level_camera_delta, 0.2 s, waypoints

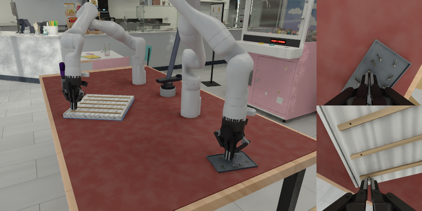R -421 430 1105, -5 99 -16, 93 -1 -37, 6. L 253 461 719, 0 100 -1, 73 -1 -69, 2. Camera 489, 0 36 93, 100 0 0

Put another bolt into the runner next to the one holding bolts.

R500502500500500500494 L500501500500500500498
